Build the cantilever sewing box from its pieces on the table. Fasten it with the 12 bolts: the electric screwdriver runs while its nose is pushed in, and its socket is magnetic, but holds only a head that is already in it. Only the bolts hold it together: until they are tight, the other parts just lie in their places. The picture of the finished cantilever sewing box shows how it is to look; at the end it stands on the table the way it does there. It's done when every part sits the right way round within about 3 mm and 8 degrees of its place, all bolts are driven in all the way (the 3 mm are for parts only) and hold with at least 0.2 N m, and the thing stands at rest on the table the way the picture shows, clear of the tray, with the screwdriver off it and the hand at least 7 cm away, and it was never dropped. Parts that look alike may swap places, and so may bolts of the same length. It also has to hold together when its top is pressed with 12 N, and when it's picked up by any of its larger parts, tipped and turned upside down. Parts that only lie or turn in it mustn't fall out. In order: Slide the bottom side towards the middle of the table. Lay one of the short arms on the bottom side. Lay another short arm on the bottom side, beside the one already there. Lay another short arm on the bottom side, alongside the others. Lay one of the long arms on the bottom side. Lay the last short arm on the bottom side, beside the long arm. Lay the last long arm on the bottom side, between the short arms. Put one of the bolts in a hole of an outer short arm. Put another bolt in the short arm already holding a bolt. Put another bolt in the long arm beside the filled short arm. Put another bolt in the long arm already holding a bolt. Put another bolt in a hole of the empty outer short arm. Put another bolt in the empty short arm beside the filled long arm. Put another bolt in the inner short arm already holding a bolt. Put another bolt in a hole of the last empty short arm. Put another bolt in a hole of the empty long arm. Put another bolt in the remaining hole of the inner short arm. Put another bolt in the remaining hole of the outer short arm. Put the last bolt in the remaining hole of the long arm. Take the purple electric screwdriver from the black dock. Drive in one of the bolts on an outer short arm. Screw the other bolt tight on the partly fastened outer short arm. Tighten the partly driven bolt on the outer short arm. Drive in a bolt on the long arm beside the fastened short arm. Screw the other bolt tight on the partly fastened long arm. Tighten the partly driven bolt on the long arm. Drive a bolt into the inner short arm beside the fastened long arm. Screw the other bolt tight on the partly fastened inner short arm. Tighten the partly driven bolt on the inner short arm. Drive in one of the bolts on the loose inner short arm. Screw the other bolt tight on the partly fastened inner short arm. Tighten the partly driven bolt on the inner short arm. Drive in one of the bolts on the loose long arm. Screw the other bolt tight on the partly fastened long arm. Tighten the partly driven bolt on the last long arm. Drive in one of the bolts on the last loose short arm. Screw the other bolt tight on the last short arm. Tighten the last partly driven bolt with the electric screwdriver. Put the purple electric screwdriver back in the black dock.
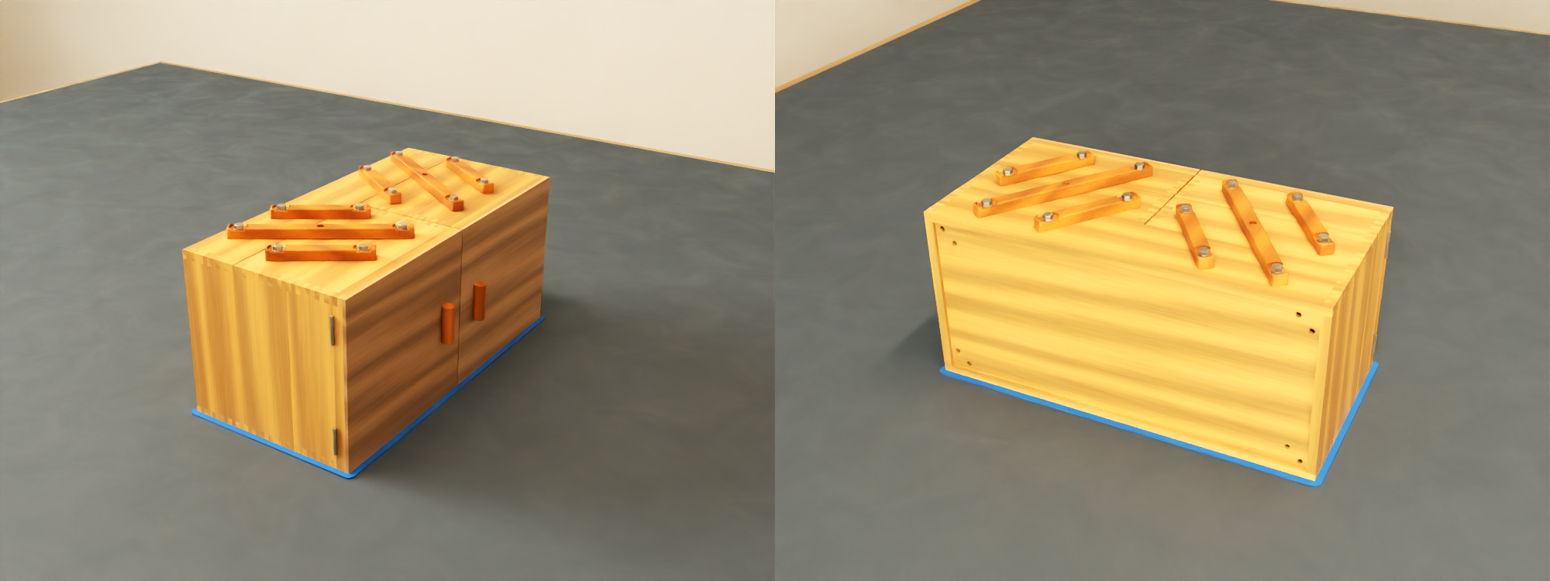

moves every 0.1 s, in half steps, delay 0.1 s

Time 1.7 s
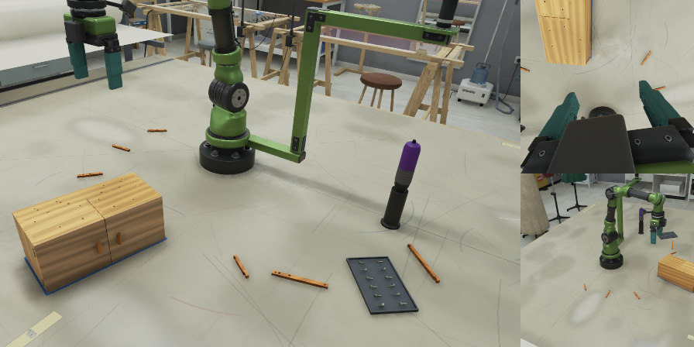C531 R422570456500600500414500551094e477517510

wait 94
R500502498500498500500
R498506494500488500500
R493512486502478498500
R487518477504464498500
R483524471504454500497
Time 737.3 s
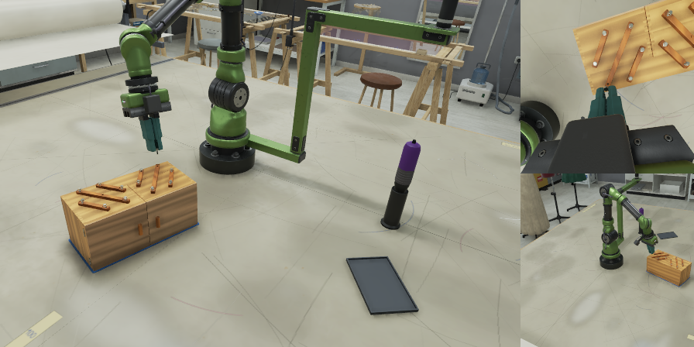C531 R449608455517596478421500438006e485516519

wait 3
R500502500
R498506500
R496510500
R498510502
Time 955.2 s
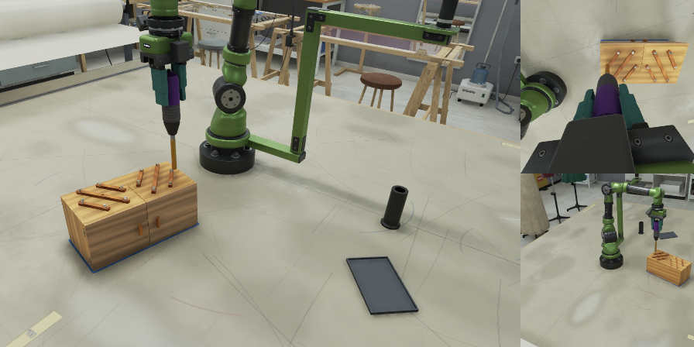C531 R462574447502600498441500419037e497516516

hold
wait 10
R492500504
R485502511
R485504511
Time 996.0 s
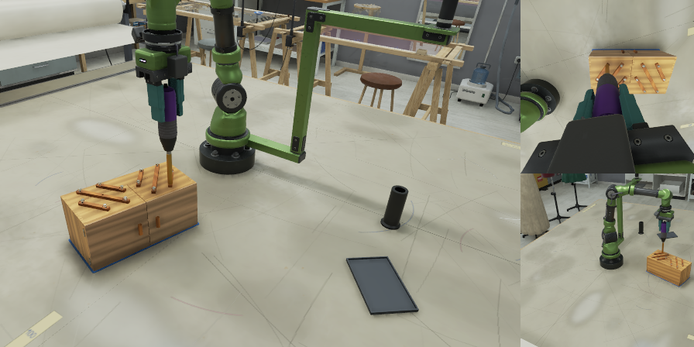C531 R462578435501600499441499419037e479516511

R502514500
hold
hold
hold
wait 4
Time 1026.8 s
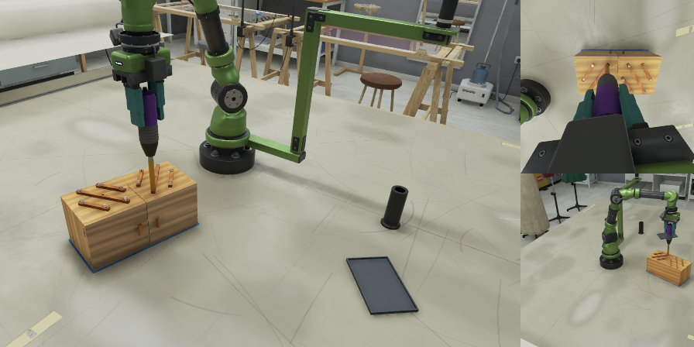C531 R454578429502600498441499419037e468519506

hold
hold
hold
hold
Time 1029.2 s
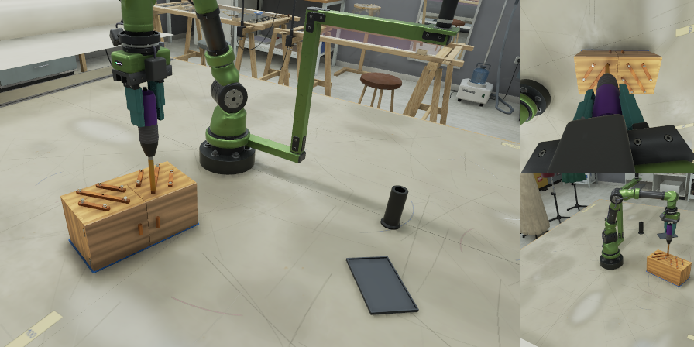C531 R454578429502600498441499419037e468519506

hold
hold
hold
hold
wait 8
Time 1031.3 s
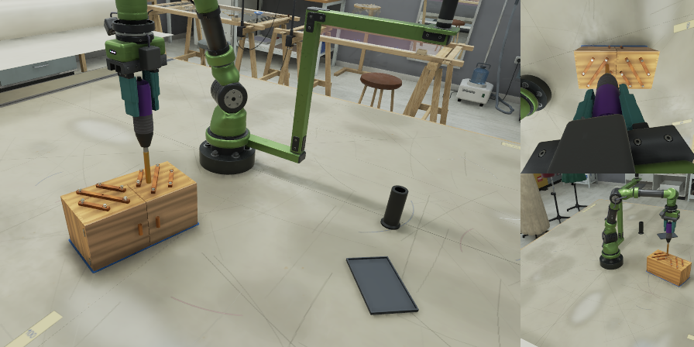C531 R451574431502600498441500419037e468519506

R480494509
hold
hold
hold
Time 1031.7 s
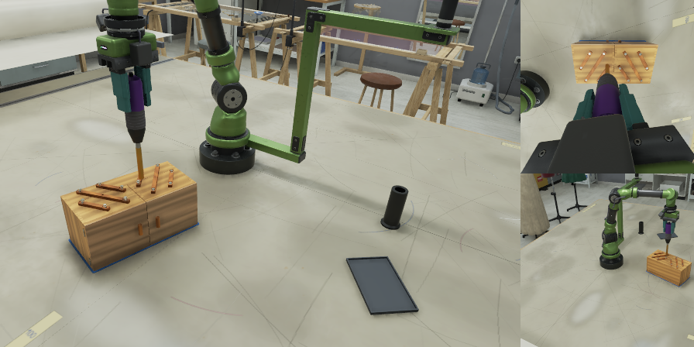C531 R447573432502600498441500419037e468519507

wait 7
R492500506
R485502511
R486504509
R494504504
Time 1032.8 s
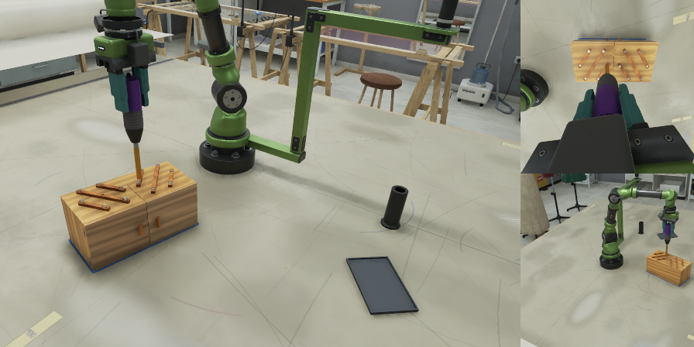C531 R445574433502600498441500419037e468519508

R498504502
R498502500
R500502500
R502502500
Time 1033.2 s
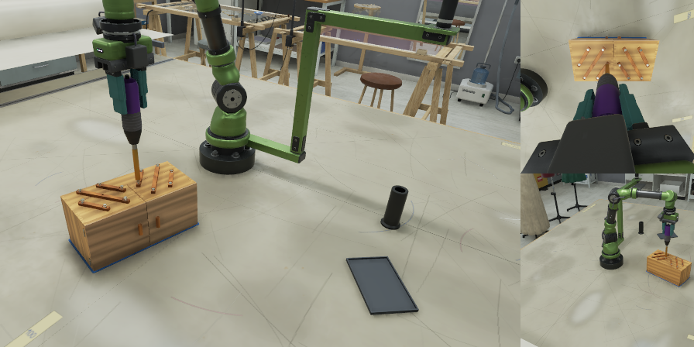C531 R445575434502600498441500419037e468519508

R502502500
hold
R500500500
R500500500e490502503
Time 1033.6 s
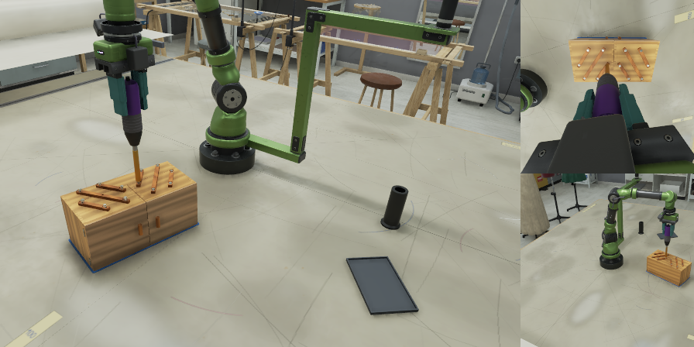C531 R445575434502600498441499419037e469519508

R500500500500488500500
R500502500500474500500
R500502500500464500500
R498502500500462500500
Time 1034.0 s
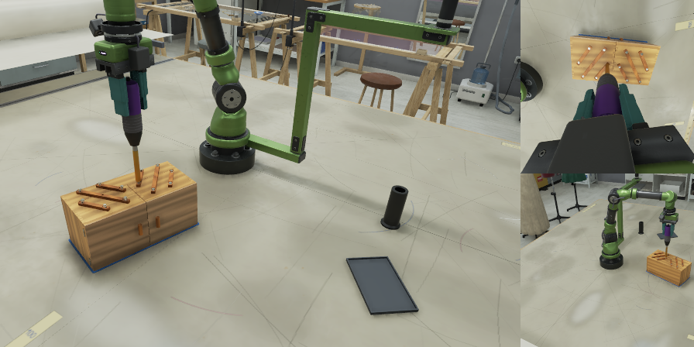C531 R445575434501600499452499412037e467519509

R498502500500460500500
R500500502500460500500
R498500502500462500500
R498500502500462500500
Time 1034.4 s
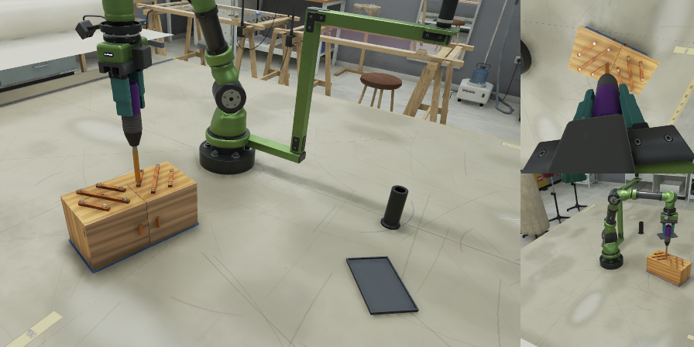C531 R445576434502600499480499402037e466519509

R498498502502468500500
R500496500500478500500
R500496500500500500500
R500498500500522502500
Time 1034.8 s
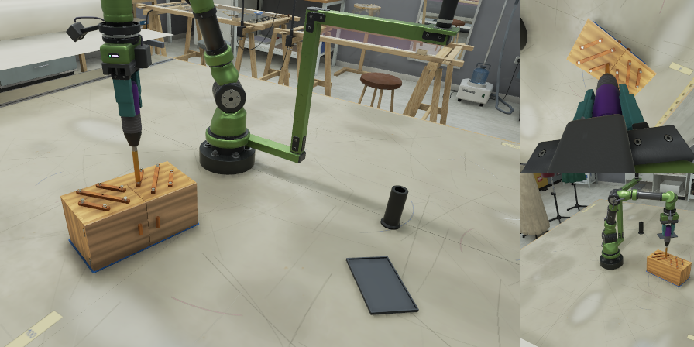C531 R445576434502600500499500400037e465520509

R500498498500536500500
R500498498500540500500
R500498500500540500500
R500498500500538500500
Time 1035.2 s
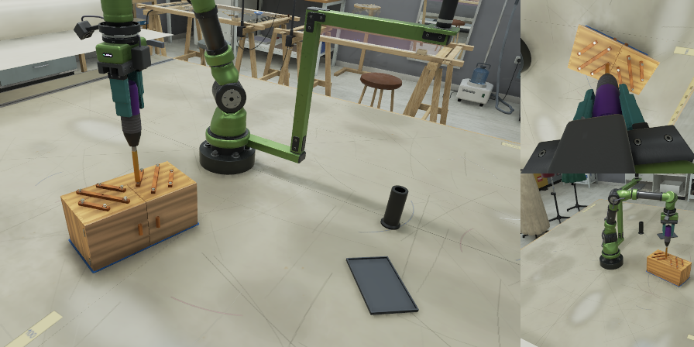C531 R444576434502600499474500404037e466519509

R500498500500538500500
R500498500500538500500
R500498500500536500500
R500498500500532500500
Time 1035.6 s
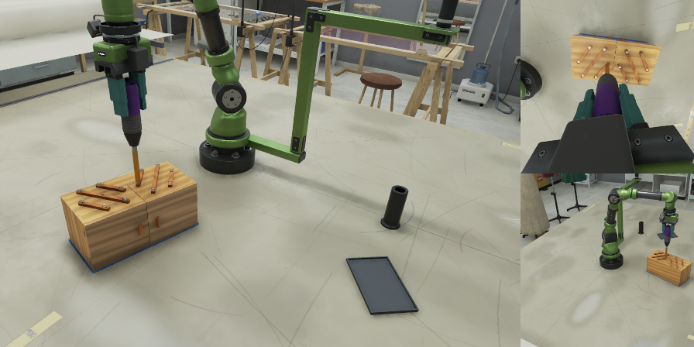C531 R444576434502600499448500415037e467519508

R498498500
R498496500500500502500
R498498500500494502500
R500500500
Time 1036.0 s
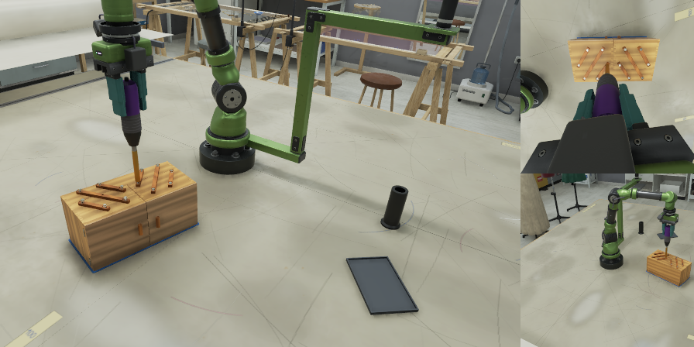C531 R444576434502600498440500420037e468519508

hold
hold
hold
hold
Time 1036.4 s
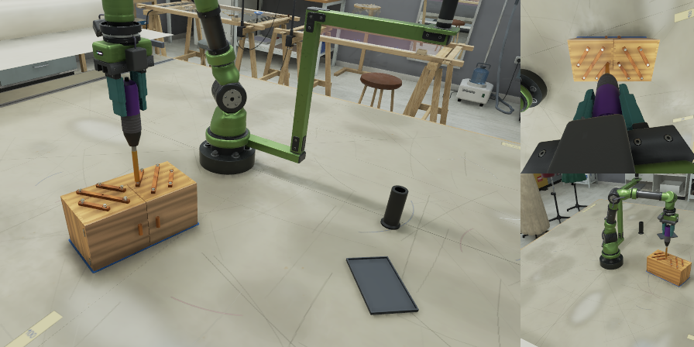C531 R444576434501600498441499419037e468519508

hold
hold
hold
hold
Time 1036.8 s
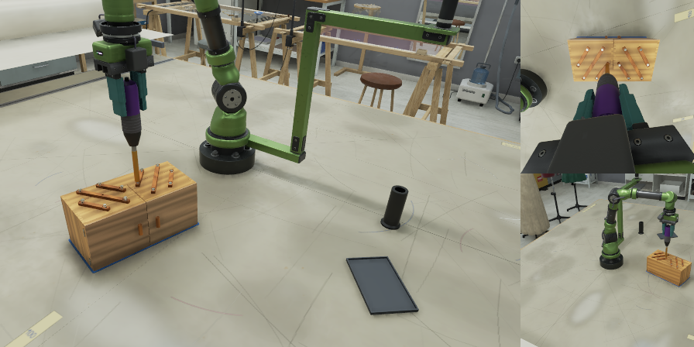C531 R444576434501600498441499419037e468519508

hold
hold
R500498500
R502498500
hold
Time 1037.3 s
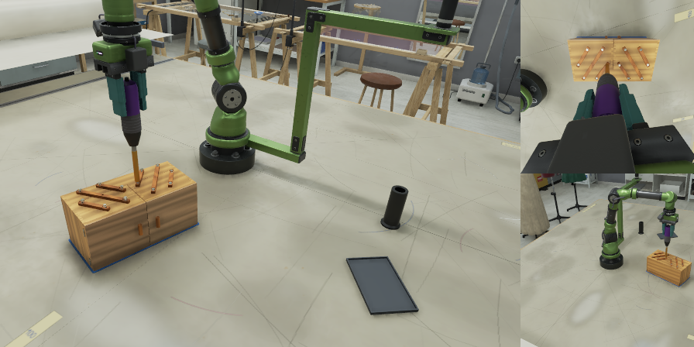C531 R444576434501600498441499419037e468519508

hold
hold
R500500500
hold
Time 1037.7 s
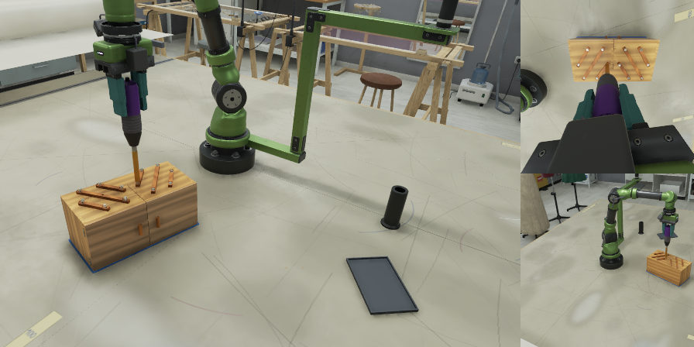C531 R445576434501600498441499419037e468519508

hold
hold
hold
hold
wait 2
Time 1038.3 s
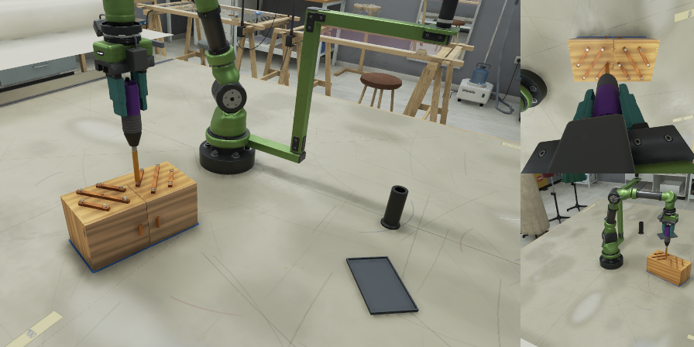C531 R445576434501600498441499419037e468519508

hold
R500502502
R498504502
R498506500
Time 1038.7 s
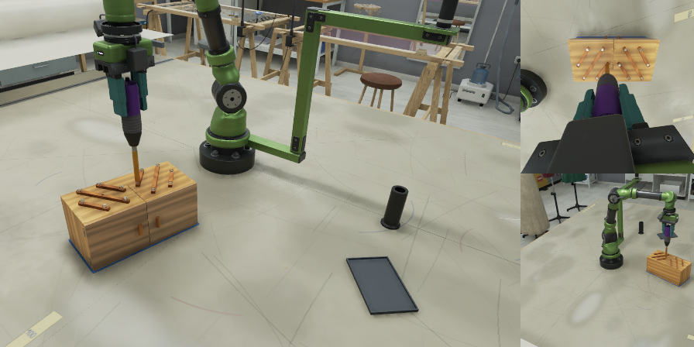C531 R445576434501600498441499419037e468519509

R500508500
R500508500
R500508500
R500508500
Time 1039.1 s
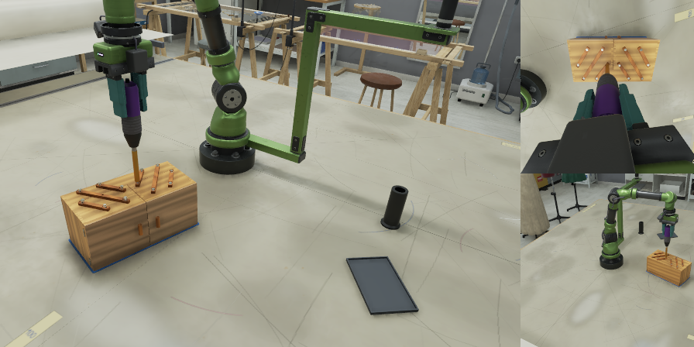C531 R444576434501600498441499419037e468519509

R502508500
hold
R500508500
hold
